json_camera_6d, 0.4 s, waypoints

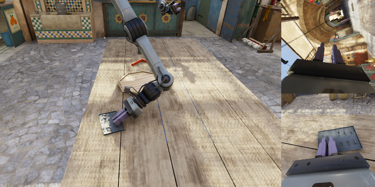R -111 124 849, -78 63 4, -37 -51 78, 10. L 262 -614 1309, 5 35 -94, 59 74 31, 27. Base. Camera 595, 1 -84 -54
{"right": {"position": [-0.111, 0.124, 0.849], "rotation": [-0.513, -0.588, -0.626, -0.368, -0.508, 0.779], "gripper": 0.010}, "left": {"position": [0.262, -0.614, 1.309], "rotation": [-0.803, 0.570, 0.173, 0.594, 0.743, 0.309], "gripper": 0.027}, "base": [0.000, 0.000, 0.000]}

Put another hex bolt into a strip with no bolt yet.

{"right": {"position": [-0.146, 0.138, 0.837], "rotation": [-0.524, -0.604, -0.601, -0.320, -0.514, 0.796], "gripper": 0.010}, "left": {"position": [0.262, -0.614, 1.309], "rotation": [-0.803, 0.570, 0.172, 0.594, 0.743, 0.308], "gripper": 0.027}, "base": [0.000, 0.000, 0.000]}
